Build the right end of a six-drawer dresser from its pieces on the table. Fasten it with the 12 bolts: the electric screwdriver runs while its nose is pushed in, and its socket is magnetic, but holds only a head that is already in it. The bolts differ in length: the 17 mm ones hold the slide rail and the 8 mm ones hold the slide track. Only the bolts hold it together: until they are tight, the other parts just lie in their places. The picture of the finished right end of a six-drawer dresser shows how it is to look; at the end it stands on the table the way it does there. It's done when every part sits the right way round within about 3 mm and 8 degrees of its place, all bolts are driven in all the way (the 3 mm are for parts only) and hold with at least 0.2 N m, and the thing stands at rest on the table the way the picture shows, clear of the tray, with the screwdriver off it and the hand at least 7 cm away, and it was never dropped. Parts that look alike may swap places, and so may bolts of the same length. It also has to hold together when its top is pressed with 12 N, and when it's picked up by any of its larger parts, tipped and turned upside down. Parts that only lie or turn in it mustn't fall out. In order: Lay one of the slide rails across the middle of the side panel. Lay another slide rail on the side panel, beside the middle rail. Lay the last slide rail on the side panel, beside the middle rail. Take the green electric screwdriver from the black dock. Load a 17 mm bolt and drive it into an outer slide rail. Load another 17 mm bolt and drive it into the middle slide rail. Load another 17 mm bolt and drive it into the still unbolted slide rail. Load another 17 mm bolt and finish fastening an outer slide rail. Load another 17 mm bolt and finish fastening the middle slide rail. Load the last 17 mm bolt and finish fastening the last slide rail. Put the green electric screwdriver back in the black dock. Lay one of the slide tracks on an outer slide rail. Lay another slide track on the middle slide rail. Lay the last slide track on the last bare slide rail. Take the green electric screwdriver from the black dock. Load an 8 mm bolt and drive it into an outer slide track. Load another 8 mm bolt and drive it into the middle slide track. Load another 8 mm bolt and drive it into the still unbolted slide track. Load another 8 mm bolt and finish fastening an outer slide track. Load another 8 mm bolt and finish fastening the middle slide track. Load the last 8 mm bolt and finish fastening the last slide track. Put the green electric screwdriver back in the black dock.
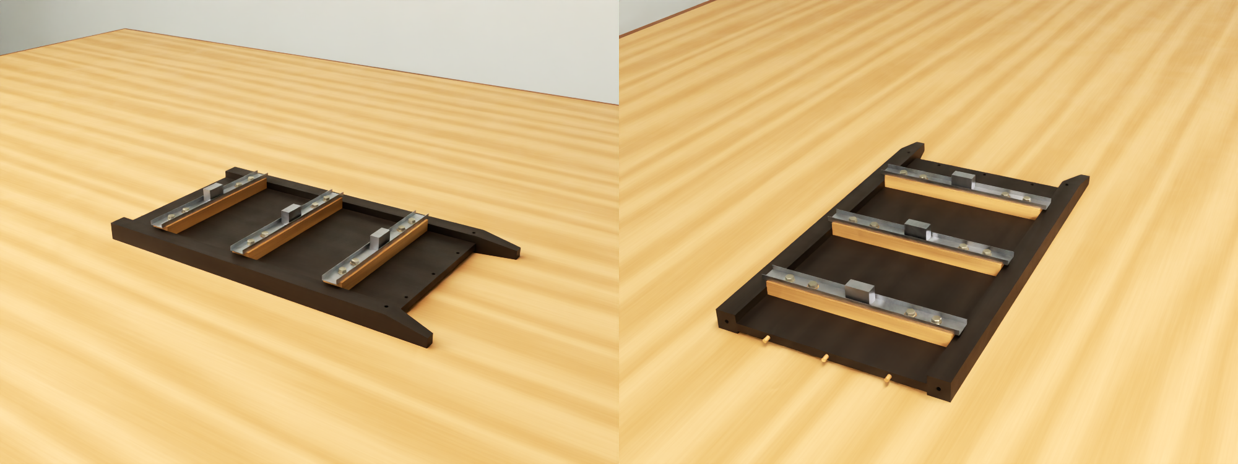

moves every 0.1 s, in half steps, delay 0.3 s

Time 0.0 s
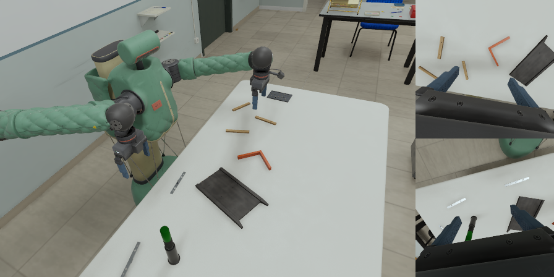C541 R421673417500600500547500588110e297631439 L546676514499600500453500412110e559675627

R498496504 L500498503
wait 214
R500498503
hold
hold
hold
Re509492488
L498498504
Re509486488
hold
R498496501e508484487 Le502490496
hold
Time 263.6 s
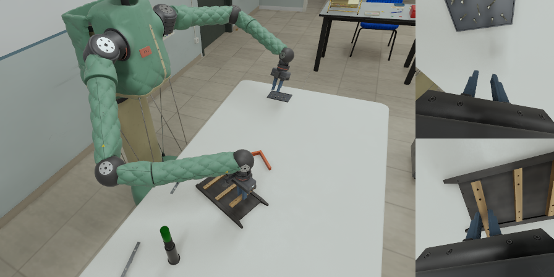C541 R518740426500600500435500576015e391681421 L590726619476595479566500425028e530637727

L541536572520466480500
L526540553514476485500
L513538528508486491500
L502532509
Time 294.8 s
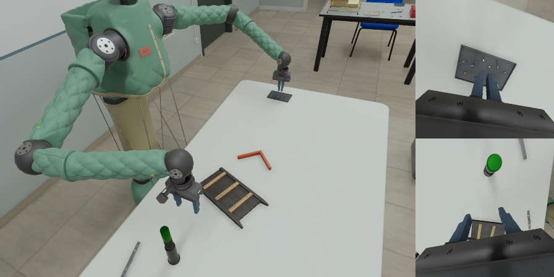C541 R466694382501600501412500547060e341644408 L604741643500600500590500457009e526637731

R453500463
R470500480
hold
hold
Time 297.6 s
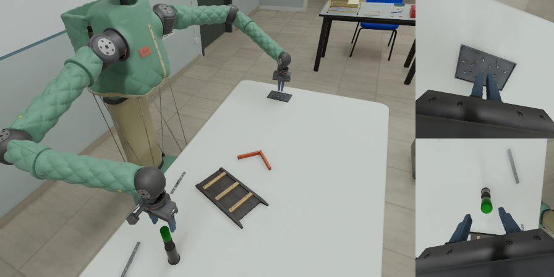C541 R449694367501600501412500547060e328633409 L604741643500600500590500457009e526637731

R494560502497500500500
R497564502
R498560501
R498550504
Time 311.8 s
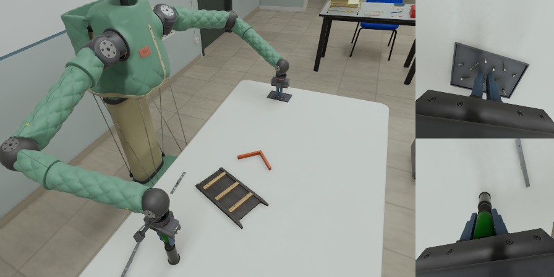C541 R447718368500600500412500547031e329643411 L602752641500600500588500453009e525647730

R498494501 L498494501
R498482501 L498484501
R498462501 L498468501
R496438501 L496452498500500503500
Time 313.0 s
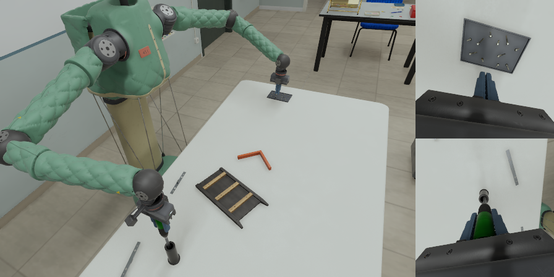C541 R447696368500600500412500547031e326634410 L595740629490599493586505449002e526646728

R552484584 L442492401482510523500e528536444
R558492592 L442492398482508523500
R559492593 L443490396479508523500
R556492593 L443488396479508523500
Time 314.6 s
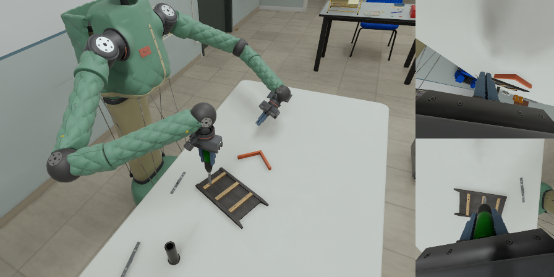C541 R487685431500600500412500547031e365656408 L550735544431558457562515423002e537679682

R550498595e592500509 L443490406476502518500
R549494593 L443488406476502518500
R551492592e593492515 L445490406476502518500
R551494592e595488517 L448490409477502519500
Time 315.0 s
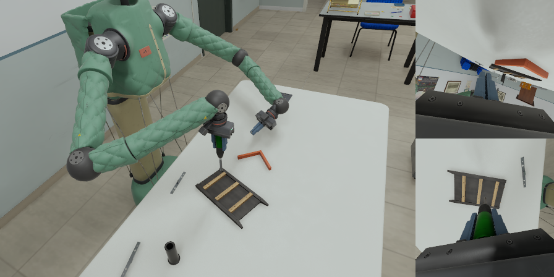C541 R499686450500600500412500547031e382657409 L539734523423540451557511419002e535689667

R552492591e597490520 L451486414479500518500
R552494594e597484523 L459490428482500513500
R550494595 L471490444484500509500
R543498582e583500531 L485490473
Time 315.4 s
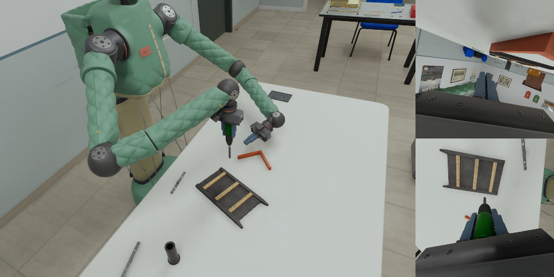C541 R510686469500600500412500547031e400654411 L528732503418521447554504416002e529700649

R532508566 L494498495
R519508536 L500496503500500500500
R506510515
hold
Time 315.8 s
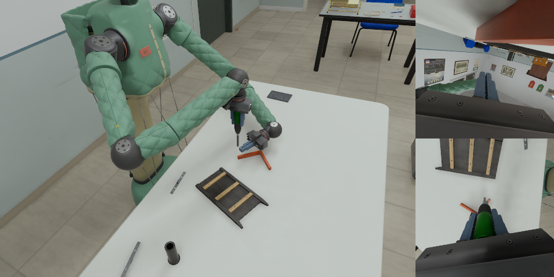C541 R520686487500600500412500547031e418653417 L522731491416509446554500416002e524706638

hold
hold
R500496503
hold
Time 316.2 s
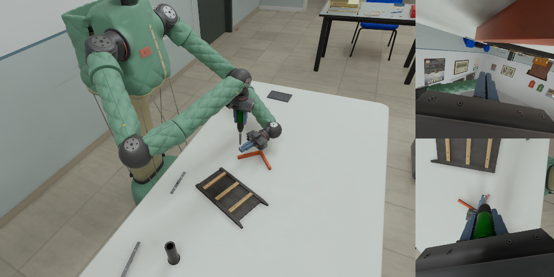C541 R522689492500600500412500547031e422654419 L522731491416509446554500416002e524706638

hold
hold
hold
hold
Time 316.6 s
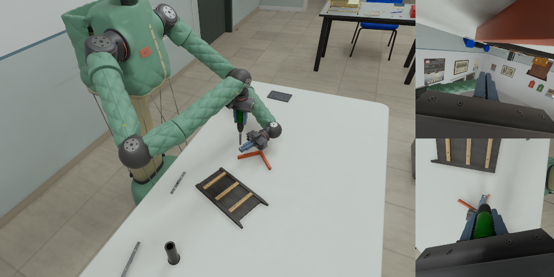C541 R523689491500600500412500547031e422654419 L522731491416509446554500416002e524706638

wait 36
R500496503
R500504503
R500514503
R498518504
R498514504
R500510503
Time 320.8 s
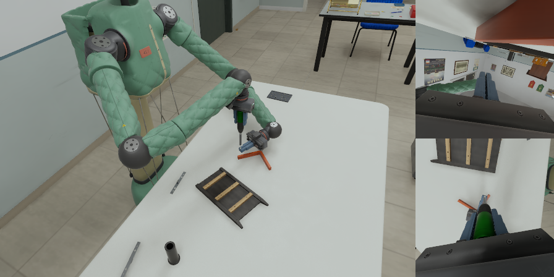C541 R523690491500600500412500547031e422655419 L522731491416509446554500416002e524706638

R500506503
R500504503
R500504503
R500504503
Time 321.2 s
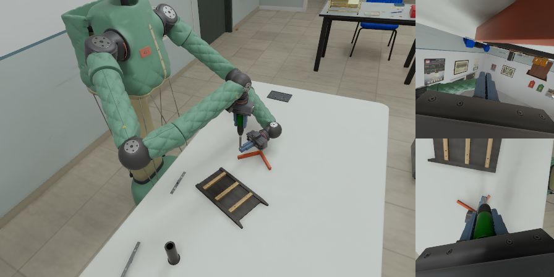C541 R523694491500600500412500547031e421657419 L522731491416509446554500416002e524706638

R501506504
R501508504
R501510504
hold
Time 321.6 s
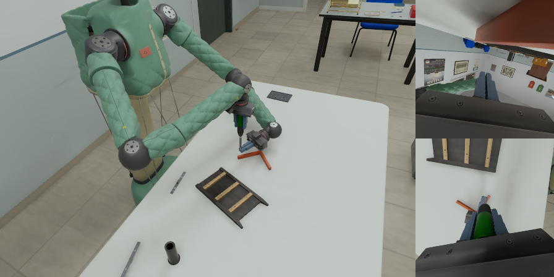C541 R523695491500600500412500547031e421657419 L522731491416509446554500416002e524706638

hold
R500498503
R500494503
R498494504
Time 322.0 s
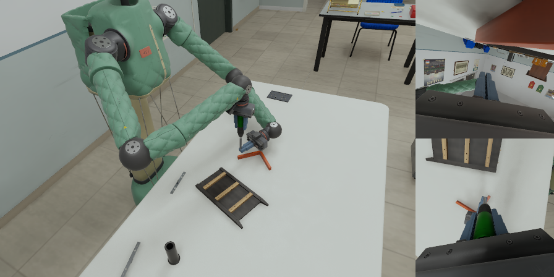C541 R523696492500600500412500547031e421658420 L522731491416510446554500416001e524706638

R498496504
hold
hold
Re503542520
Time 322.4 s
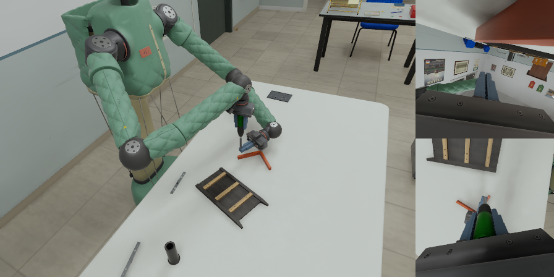C541 R523695492500600500412500547031e421657420 L522731491416509446554500416002e524706638

hold
hold
hold
hold
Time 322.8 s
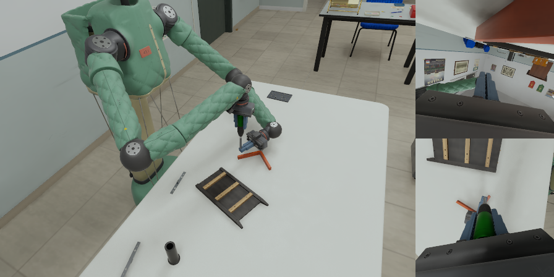C541 R523695492500600500412500547031e421660421 L522731491416510446554500416002e524706638

hold
hold
hold
hold
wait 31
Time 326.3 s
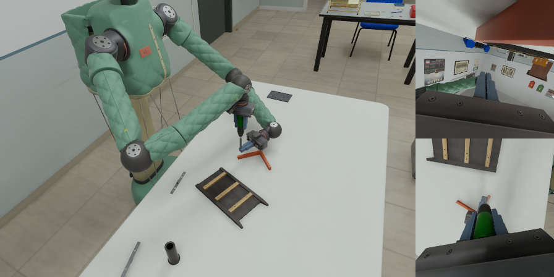C541 R523695492500600500412500547031e421662422 L522731491416509446554500416001e524706638

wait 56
L500496503500500500514
L500496503500500500513
hold
hold
L504496505
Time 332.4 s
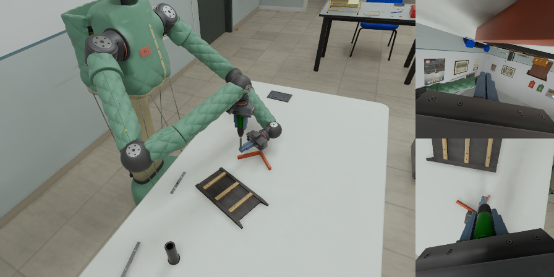C541 R523695492500600500412500547031e421662422 L522731491416509446554500416007e524706638

L513496510
R492496496 L528494521
R480500483 L543492538502500496500
R462504466 L552494561504500489500
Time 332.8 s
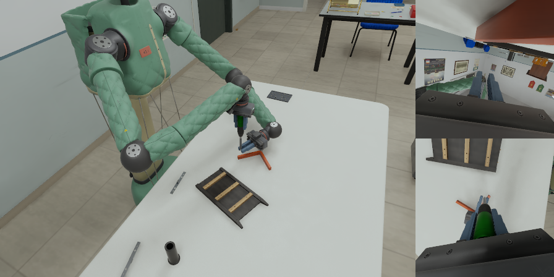C541 R523696492500600500412500547031e420662422 L522731491416509446554500416014e524706638

R444508452 L550496585509500481500e533466558
R433510443 L548500602511500477500
R429510441 L543500602512500476500
R430510440498500501500 L543504602514502475500e527454570
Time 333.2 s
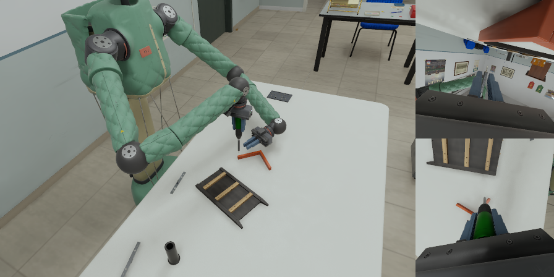C541 R519697488500600500412500547031e415662419 L530730498417513446554499416014e526703643

R435512439 L545506598514502475500
R448518449 L547508594512502476500
R460524460 L548508599512502476500
R477526479 L545506601514502475500e515452561
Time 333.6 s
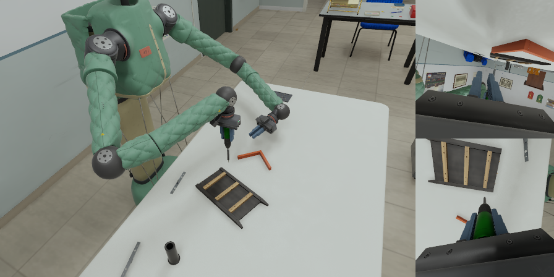C541 R505699475501600500412500547031e396660412 L540731519420532448554497416014e532694662

R491524494 L542508601514502475500
R497520502 L544506604514502475500
R498512504 L544506604512502476500
R498504501 L546504603512502476500
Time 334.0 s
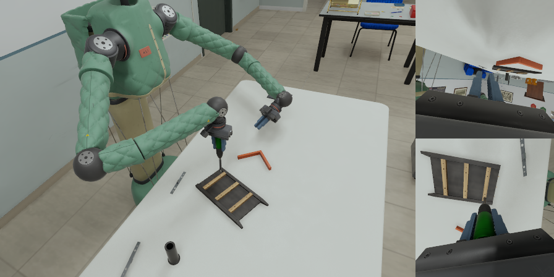C541 R497705466500600500412500547031e384658410 L549733539427550453552496415014e535684678

L548504606514502475500e502454553
L548502606514504475500
L548500609514504475500
L546500606514502475500
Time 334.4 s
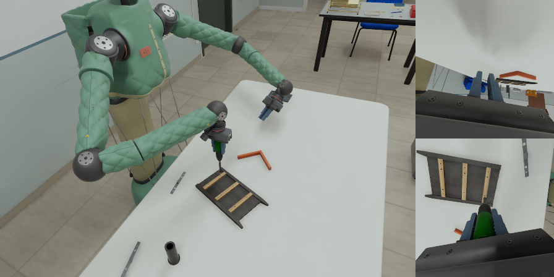C541 R496709466500600500412500547031e383659410 L559735560437566459551495414014e535675693

L547502607514502475500
L547502604515502477500e492460543
L547504604515502477500
L548502606514502475500
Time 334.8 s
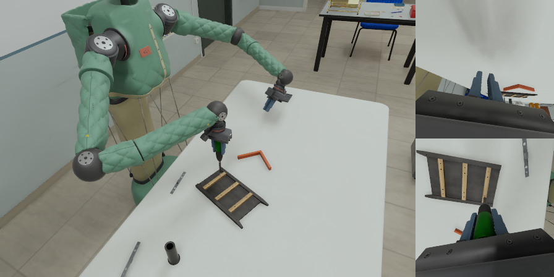C541 R496709466500600500412500547031e383659410 L569735582450580467548494412014e533665707

L545502601514504475500
L546498600517504475500
L548498599515502477500
L551498602515502477500e487468532
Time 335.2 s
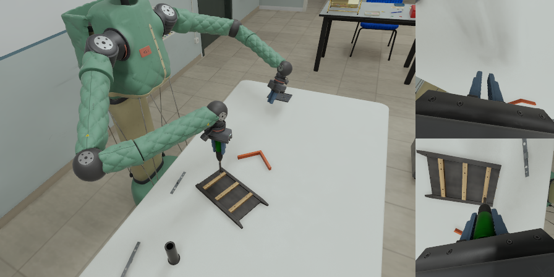C541 R496709467500600500412500547031e383659410 L580737604464590476546495411014e529656719

L548498599515502477500
L546496596515504474500
L543500598515504477500
L535510584513502480496
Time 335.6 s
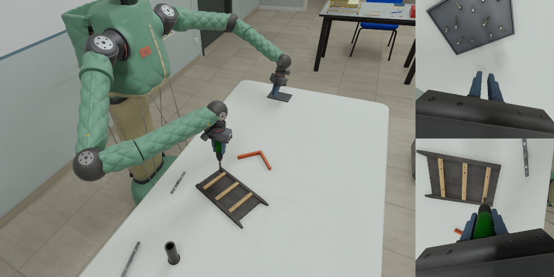C541 R496709467500600500412500547031e383660410 L590737626479597486543497410014e525648729

L525524561509500486500
L515532534506500491500
L504530512
L498520501
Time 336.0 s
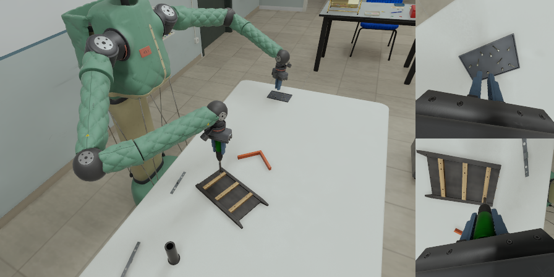C541 R496709467500600500412500547031e383660410 L599739645495600496541499409014e520643736

hold
L499498498
hold
hold
